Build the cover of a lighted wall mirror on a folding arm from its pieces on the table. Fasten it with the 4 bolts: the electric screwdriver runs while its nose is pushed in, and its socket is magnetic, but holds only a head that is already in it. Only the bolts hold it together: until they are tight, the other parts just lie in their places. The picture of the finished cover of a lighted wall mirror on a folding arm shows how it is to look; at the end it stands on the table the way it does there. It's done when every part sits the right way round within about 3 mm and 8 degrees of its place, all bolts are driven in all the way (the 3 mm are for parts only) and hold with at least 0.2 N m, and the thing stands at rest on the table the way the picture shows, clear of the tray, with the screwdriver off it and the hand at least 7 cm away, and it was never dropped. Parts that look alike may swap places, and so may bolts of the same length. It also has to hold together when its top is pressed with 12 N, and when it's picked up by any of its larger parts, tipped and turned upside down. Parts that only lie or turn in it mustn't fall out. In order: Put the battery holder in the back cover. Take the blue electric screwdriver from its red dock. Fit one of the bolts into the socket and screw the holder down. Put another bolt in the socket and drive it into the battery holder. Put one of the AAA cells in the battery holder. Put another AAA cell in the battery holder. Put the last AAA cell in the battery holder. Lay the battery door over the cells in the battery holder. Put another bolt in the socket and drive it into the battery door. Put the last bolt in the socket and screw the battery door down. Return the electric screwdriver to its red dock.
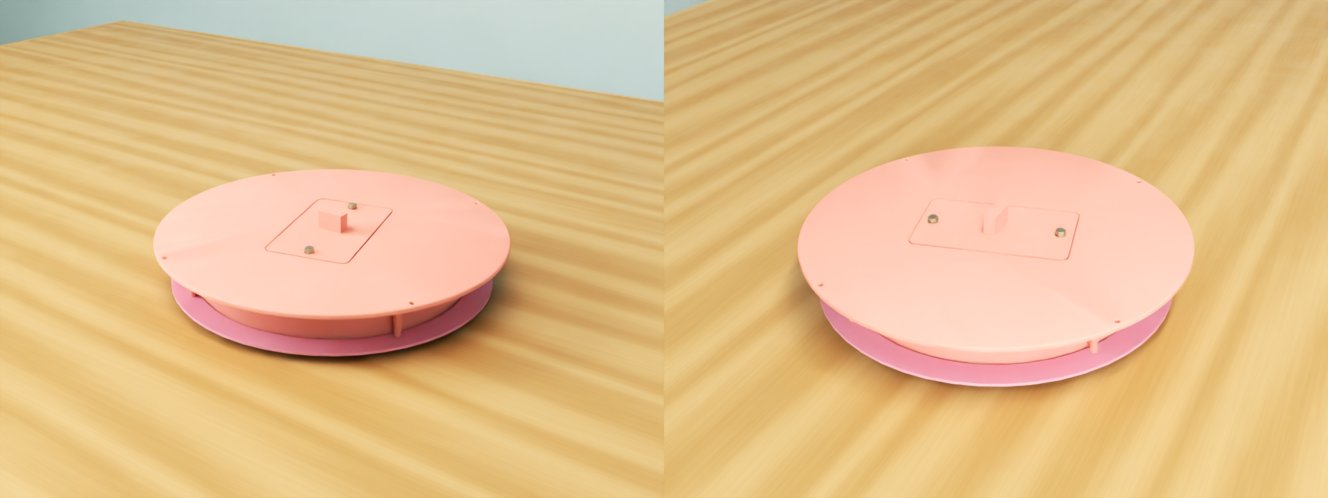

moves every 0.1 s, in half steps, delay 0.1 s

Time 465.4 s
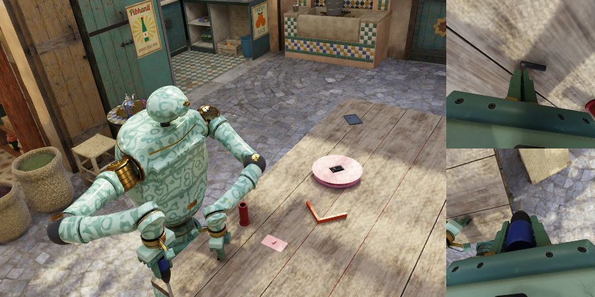C532 R428728442501600499437500422037e359688456 L465790508499600500520500598003e506725566

L483504528500498500500
L483508528
L488508519
L493508508
L498508502
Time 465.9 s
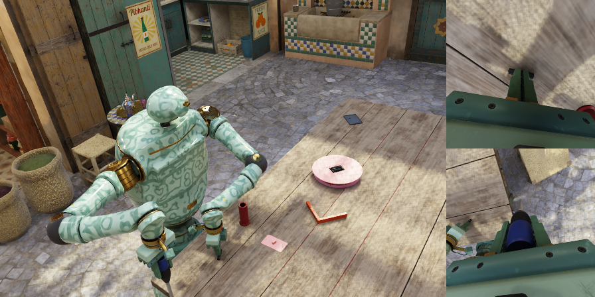C532 R428728442501600499437500422037e359688456 L461792514499600500519501598003e508726568

L502506502
L507502503
L511502502
L513502501500500498500
L516502501
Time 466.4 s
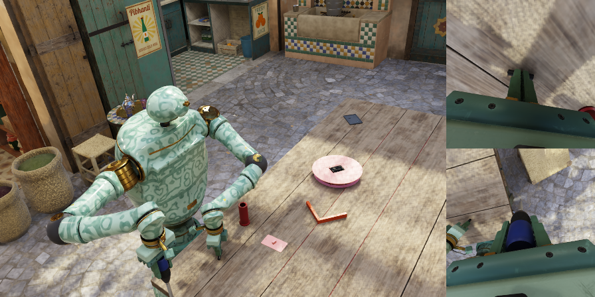C532 R428728442501600499437500422037e359688456 L462793514499600499519501598003e508726569

L516502499500500500500
L514502499
L511502502
L508502500
hold
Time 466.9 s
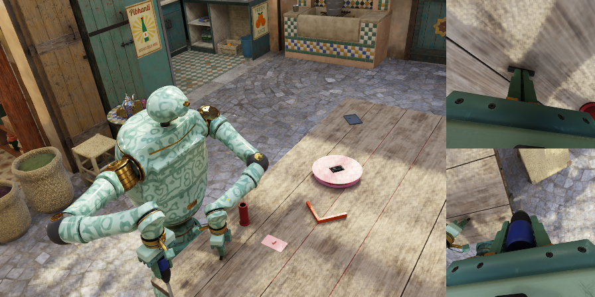C532 R428728442501600499437500422037e359688456 L466793513499600499519501598002e509726570

hold
hold
hold
L501500504
L501496504
L500492502
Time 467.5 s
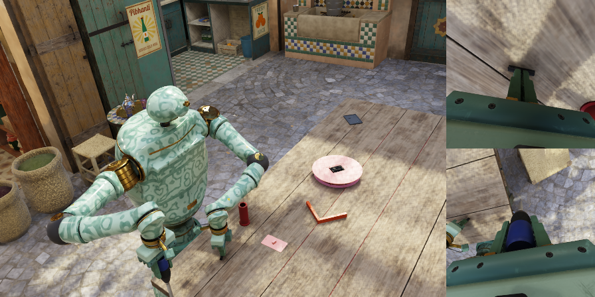C532 R428728442501600499437500422037e359688456 L466792513499600499519501598003e510726570

L500488500500500498540
L498490500498500492540
L500492498496500482540
L499494494492500463517
L498496492492500451500
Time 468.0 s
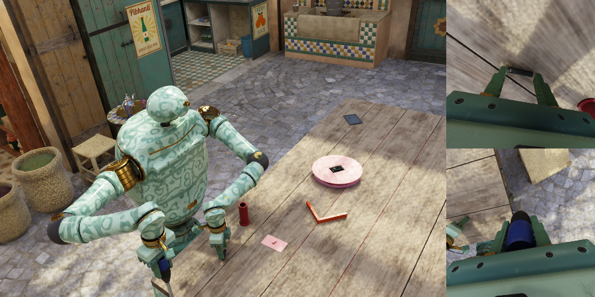C532 R428728442501600499437499422037e359688456 L466791513506600498519501598051e509723568

L494494493491500459500
L487494497495502475500e450412445
L496496499496500482500e433362436
L510496498499498484500e433386455
L508496498500500492500
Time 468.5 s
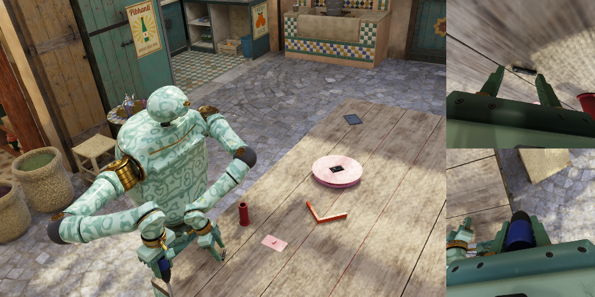C532 R428728442500600499437499422037e359688456 L465790512537593492520501598058e495704553

L502498500500500498500
hold
L498498502
hold
hold
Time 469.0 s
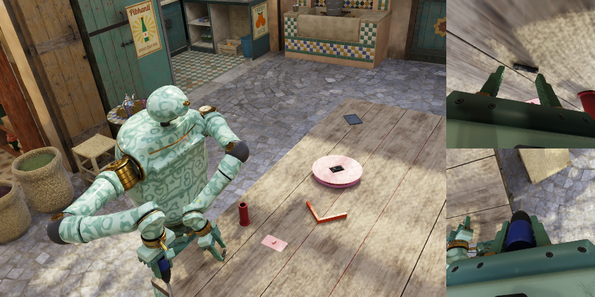C532 R428728442501600499437500422037e359688456 L466790511540591492519501598058e490698551

hold
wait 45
L498500500500500500460
L498500502502500510460
L503502505505500523466e555528527
L508506509506500540500
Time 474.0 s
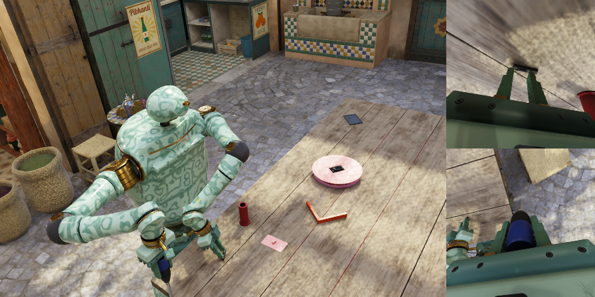C532 R428728442501600499437500422037e359688456 L465790511538592492519500598018e491698552

L510506510509500553500
L508502507508500549500
L505500505505500532500
L501502504503500514500
hold
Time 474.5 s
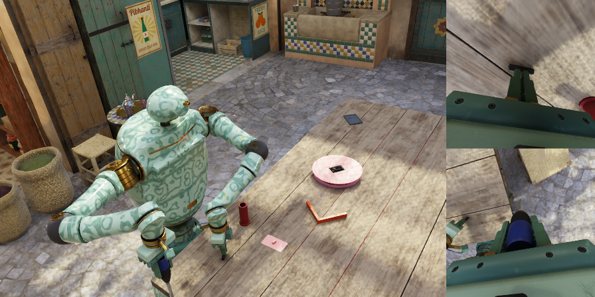C532 R428728442501600499437500422037e359688456 L467791513501600499519501598004e510707564

L498504502
L498508502
L498508502
L498506500
L496504501
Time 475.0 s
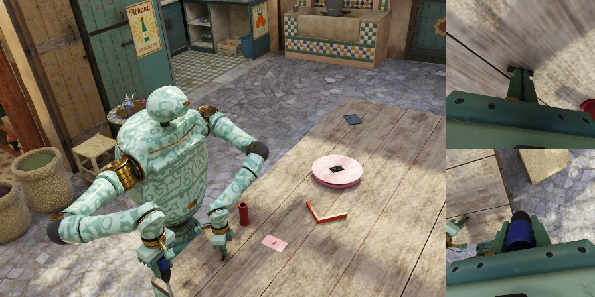C532 R428728442501600499437500422037e359688456 L467792514499600499519501598004e510709564

L492502502
L486502503
L484504503
L484504503
L484504503
